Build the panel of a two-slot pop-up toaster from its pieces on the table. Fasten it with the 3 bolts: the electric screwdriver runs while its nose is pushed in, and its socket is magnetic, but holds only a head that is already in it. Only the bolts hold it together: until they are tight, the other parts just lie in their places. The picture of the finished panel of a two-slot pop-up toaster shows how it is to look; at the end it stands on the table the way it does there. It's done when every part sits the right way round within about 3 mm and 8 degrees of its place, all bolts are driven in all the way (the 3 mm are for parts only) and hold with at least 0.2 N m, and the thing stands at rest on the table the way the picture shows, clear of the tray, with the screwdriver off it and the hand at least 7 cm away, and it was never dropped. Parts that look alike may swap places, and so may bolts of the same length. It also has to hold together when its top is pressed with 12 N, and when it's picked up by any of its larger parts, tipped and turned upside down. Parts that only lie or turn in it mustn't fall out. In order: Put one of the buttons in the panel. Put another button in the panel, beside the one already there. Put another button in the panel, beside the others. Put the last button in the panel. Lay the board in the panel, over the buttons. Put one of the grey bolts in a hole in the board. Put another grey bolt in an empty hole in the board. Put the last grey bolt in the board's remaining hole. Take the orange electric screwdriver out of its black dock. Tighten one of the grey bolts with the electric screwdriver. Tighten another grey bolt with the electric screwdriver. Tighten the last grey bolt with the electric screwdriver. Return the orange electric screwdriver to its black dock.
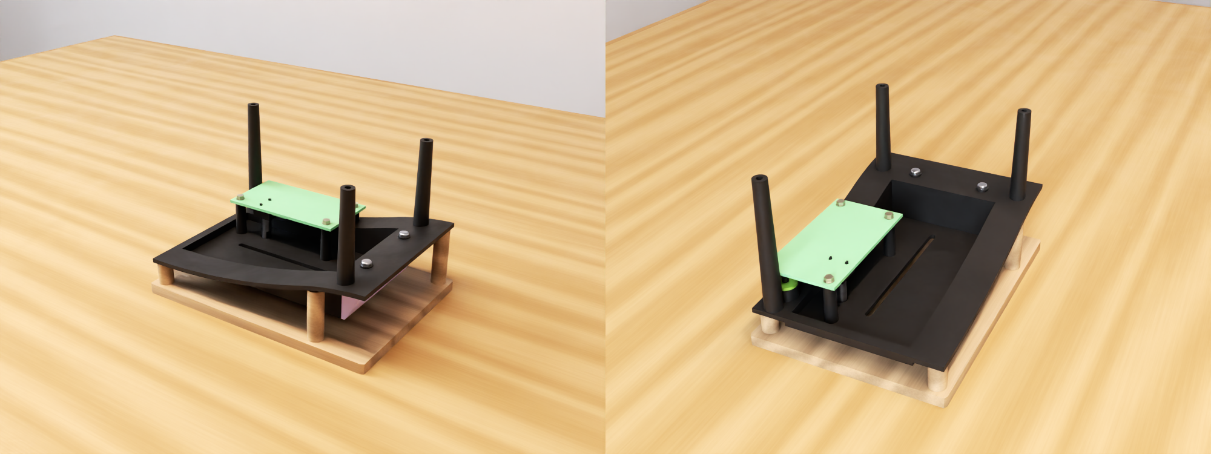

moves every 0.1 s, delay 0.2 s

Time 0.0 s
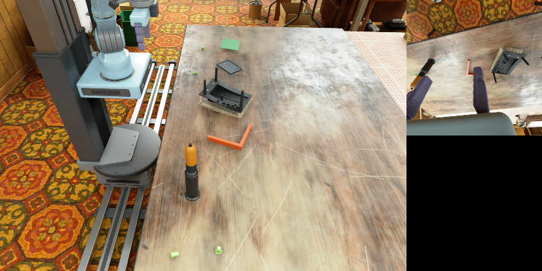C544 R455599463500600500505500600072e407544528

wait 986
B500499500
B500494500
B500486500
B500478500
B500470499
B500463499
B500456499
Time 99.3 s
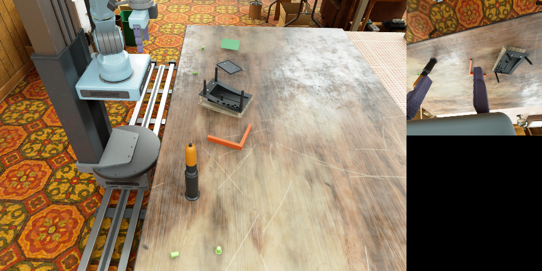C544 R455599456500600500505500600072e407544519

B500450499
B500445499
B500441499
B501437499
B501434499
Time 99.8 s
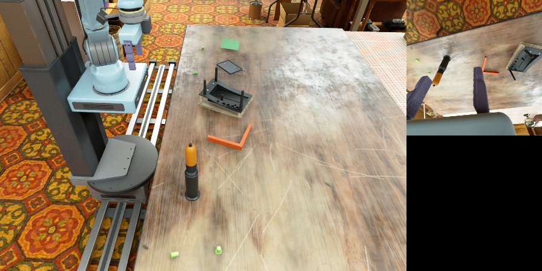C544 R454600429500600500505500600072e406544491

B500432498
B500432498
B501432499
B501433499
B500435499
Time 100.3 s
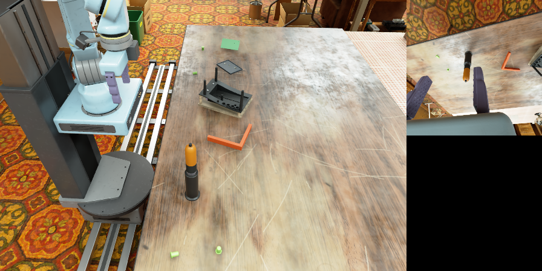C544 R452599392500600500506500600072e404544455

B501439499
B501443499
B500448499
B501453499
B501460499
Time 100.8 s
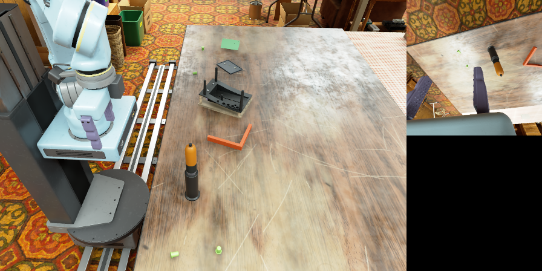C544 R450600358500600500506500600072e402544422

B500467499
B500475499
B501482500
B501490500
hold
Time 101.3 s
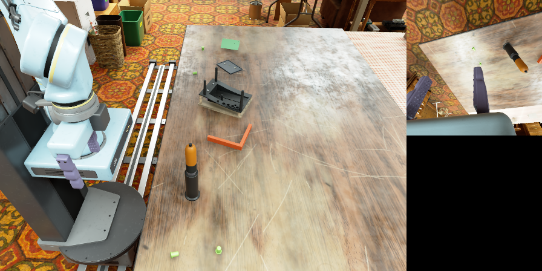C544 R449600339500600500506500600072e402544405

hold
hold
hold
hold
hold
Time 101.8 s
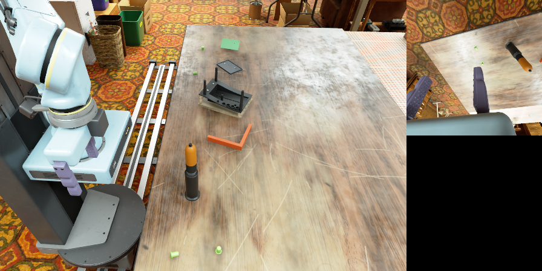C544 R449599338500600500506500600072e402544404

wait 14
R501504500500499499500
R503509499500498498500
R508520498500497495500
R512533497500495492500
R515543496500493489500
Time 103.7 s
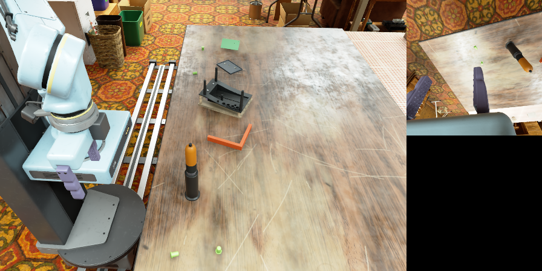C544 R450604337504600500504500600072e402545403

R518548494500492488500
R518548494500491487500
R517549495501491487500
R517547495501492487500
R519547495501491487500
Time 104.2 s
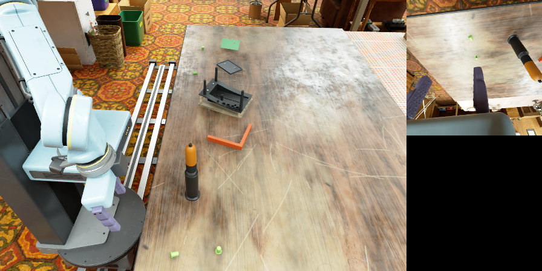C544 R459629334525597504488499599072e403548394

R518547495502491487500
R517548495503492487460e493524455
R516547496503493488460
R513545497502493490460
R512541499501495493500
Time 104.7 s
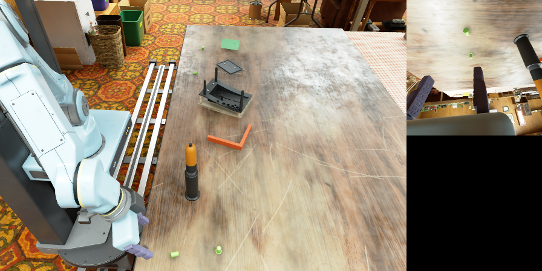C544 R469655332545588513473499596053e402559372

R509536501501498496500
R507526502
R504518502
R502510501
R501504500
